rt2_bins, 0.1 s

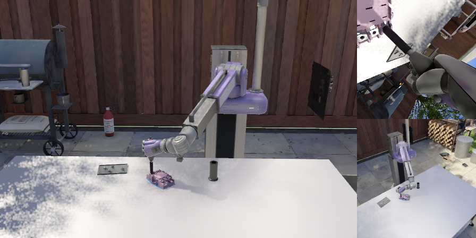R 553 -441 146, -90 -40 -15, 43 -86 -28, 0, tips 36 65 102, 19 32 76, 6 29 74, -8 25 70, -21 27 71. Base. Camera 2117 -220 877, -94 -4 -35, -4 100 0

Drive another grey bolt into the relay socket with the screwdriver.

0 129 128 129 128 128 128 255 128 128 128 128 128 128 128 128 128 128 128 128 128 128 128 128 128 128
